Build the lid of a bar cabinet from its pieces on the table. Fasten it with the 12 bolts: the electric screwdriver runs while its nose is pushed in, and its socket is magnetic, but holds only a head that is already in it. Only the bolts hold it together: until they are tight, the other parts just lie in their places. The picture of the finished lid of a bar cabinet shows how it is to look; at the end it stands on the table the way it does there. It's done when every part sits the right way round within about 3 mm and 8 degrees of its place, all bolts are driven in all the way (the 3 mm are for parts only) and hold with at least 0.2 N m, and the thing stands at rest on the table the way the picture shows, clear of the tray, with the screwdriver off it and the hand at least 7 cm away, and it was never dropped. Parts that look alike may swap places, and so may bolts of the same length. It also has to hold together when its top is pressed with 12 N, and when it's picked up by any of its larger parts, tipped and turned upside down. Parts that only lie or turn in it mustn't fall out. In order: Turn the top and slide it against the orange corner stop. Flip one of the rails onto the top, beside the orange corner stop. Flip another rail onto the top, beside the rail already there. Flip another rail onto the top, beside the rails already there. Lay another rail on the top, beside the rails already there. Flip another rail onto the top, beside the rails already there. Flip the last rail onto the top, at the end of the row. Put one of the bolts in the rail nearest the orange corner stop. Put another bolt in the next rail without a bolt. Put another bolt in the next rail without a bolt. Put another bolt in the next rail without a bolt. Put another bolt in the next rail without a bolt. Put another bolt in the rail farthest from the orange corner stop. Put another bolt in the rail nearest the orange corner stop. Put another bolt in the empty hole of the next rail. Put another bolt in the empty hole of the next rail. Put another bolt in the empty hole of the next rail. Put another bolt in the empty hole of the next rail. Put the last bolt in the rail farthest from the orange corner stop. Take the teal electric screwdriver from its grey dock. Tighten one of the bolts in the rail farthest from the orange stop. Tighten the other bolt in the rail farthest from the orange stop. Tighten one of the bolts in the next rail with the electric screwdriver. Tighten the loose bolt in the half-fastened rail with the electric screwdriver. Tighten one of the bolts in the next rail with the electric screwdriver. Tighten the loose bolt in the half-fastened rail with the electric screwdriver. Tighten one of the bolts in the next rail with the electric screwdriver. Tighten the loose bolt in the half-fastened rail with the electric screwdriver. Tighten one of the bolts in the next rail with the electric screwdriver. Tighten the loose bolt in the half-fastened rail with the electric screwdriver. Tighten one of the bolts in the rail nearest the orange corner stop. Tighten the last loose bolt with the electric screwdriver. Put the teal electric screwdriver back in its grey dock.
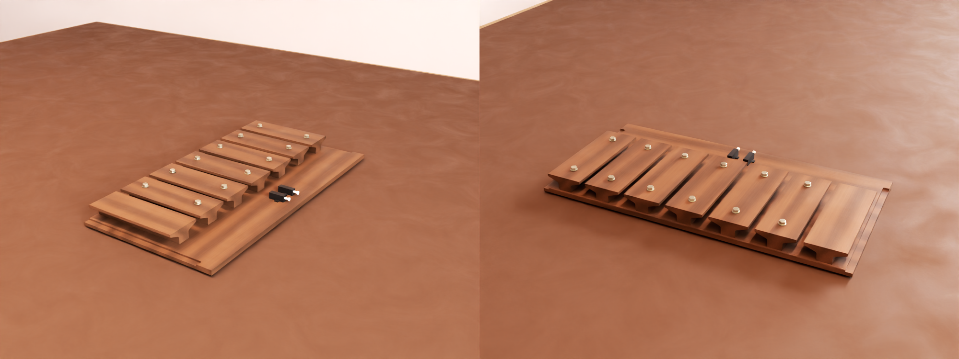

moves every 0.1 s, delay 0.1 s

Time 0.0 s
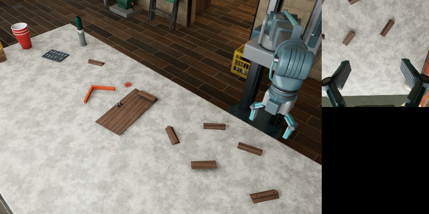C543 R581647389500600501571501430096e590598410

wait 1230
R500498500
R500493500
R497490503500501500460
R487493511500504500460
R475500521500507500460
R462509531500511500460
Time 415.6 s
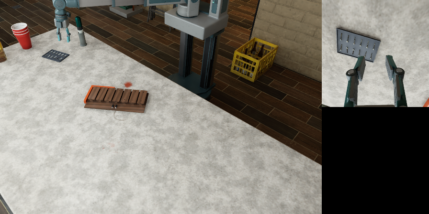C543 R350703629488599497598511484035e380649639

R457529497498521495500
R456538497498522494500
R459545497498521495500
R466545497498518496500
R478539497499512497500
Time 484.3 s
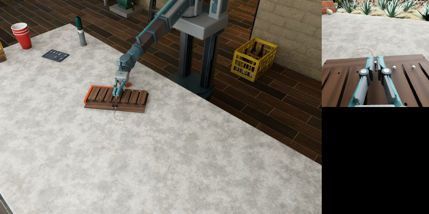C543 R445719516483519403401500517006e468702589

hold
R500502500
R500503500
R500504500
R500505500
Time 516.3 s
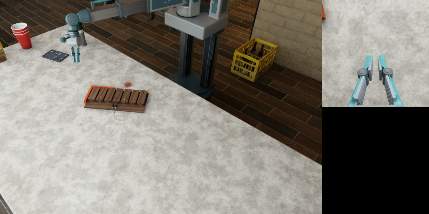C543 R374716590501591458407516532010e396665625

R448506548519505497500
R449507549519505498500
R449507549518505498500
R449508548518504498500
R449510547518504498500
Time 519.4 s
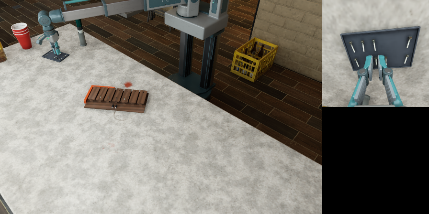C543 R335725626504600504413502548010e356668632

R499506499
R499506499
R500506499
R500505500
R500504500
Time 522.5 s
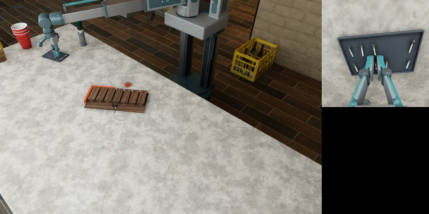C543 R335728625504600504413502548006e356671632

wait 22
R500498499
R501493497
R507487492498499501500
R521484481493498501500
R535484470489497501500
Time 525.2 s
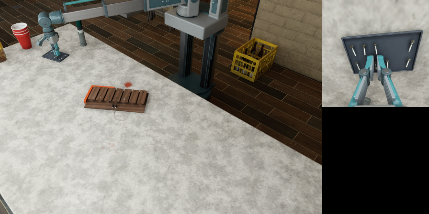C543 R336726624504600503412502548006e356669631

R546486461486497501500
R551488457485496502500
R553490456484496502500
R553490456483495502500
R552491455483496502500
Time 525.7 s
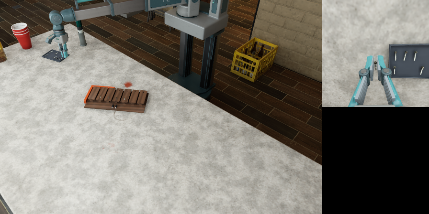C543 R355720608502599483410509542006e375665627

R552492455483496502500
R552494455483496503500
R551495455483496503500
R551495454483496503500
R551494454483496503500
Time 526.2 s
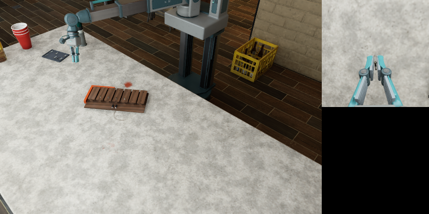C543 R377717589499592460407514534006e397665623

R553495454483496504500
R553495455483496504500
R553496456483496504500
R552495456483496504500
R552495457483497504500
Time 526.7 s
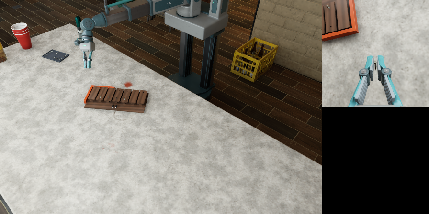C543 R399715570497579439404516525006e419669618

R552495456483497504500
R552496456483497505500
R551497456484497505500
R550497456484497505500
R551498456484497505500
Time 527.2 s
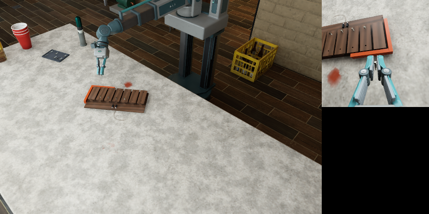C543 R421713551495562422402514517006e440675612

R552500455483498505500
R553500456483498505500
R553501456483498505500
R552500457483498506500
R551501457484498506500
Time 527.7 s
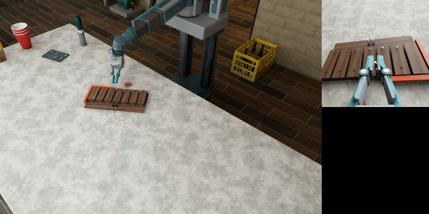C543 R443713533494542409401510511006e460684603

R550503458484498506500
R548506459485499505500
R542510464486499505500
R530513475
R517514487495500502500
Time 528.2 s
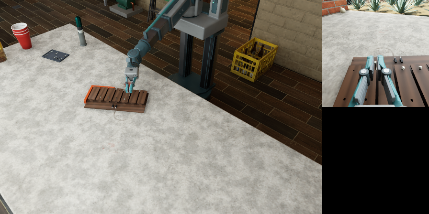C543 R462715516493520402400504508006e478696592

R507509495
hold
hold
R500500500
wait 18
R501502499
R501503498500499499500
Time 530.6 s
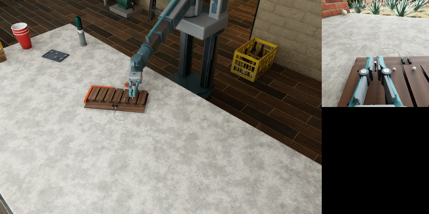C543 R465718513493518402400503508006e482701589

R501503498
R500503499
hold
R500502500
R500502500
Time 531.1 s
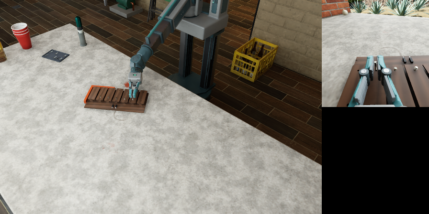C543 R466719513494518402400504507006e481702589

R500503500
R500504500
R500505500
R500505500
R500505500
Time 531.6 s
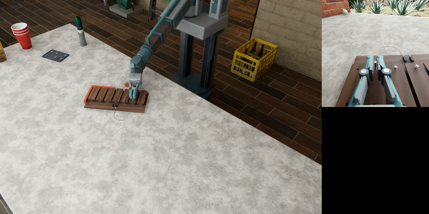C543 R465721513494518402400504507006e481703588

R500506500
R500505500
R500504500
hold
hold
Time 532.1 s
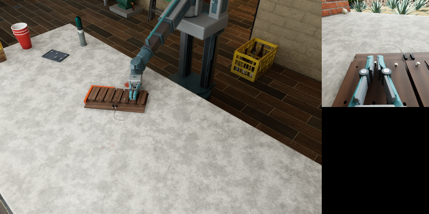C543 R466723513494518402400504507006e481705588

hold
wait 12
R500500500501500500514
R500500500501500500504
hold
hold
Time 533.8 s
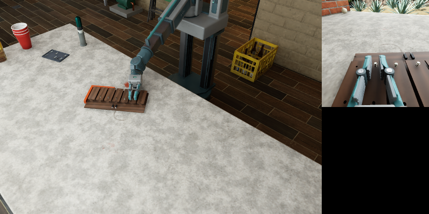C543 R465723513494519402400504507021e481705588

hold
hold
hold
hold
hold
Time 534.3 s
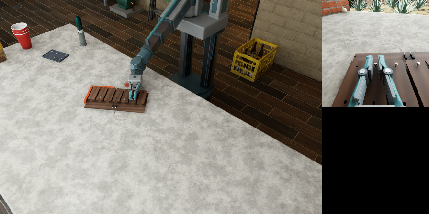C543 R466723513494519402400504507010e481705588

hold
hold
hold
hold
hold
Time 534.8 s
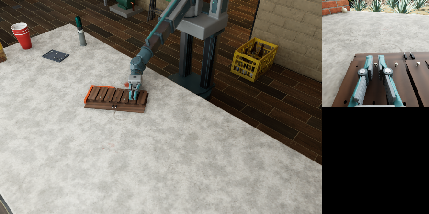C543 R466723513494519402400504507010e481705588

hold
hold
hold
hold
hold
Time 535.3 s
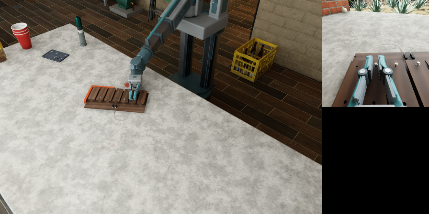C543 R466723513494519402400504507010e481705588

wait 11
R500497500
R500491499
R496486503501501500500
R489484510503501499500
R477484521507501498500
R464486532510500496500
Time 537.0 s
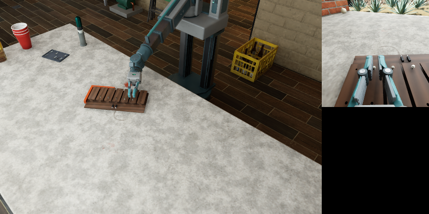C543 R464719515493521402400504508010e481701589

R454490539513501495500
R449493543515501495500
R448496544516501495500
R448498544516501495500
R447498544516502495500
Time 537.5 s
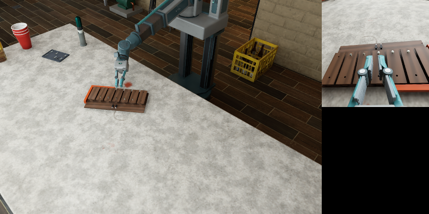C543 R445715531495539408401509510010e465689600

R447499544516502496500
R447498544516502496500
R447500543516502496500
R447500542516502496500
R447501543516503496500
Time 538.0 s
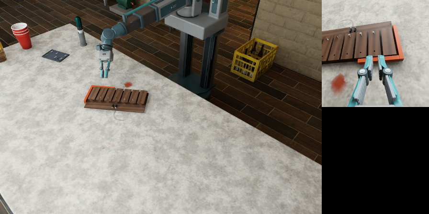C543 R422714549496559420402513515010e446679610

R447501543516503496500
R448502544516503496500
R447502544516503496500
R447503544516502496500
R447503544516503496500
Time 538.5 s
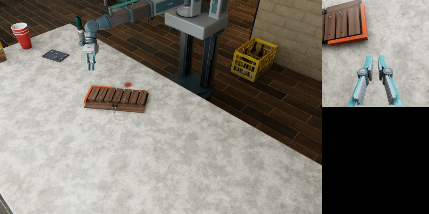C543 R400715568497576435403515522010e425671617

R448503543516503497500
R448503543516503497500
R449503543516503497500
R448503544516503497500
R448502546516503497500
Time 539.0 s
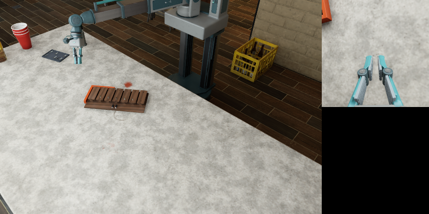C543 R378716586499589454405514529010e403666623

R448502547516503497500
R448503548516503498500
R448504547516504498500
R449505546516504498500
R450506545516504498500
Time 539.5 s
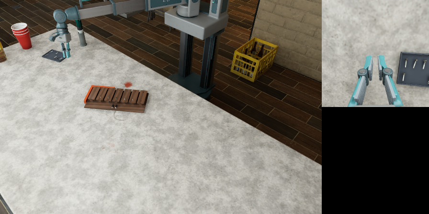C543 R356717606501597476407510536010e381663629

R449508545516503498500
R449509543516503498500
R450511542516503499500
R459513533513503499500
R472515523509502500500
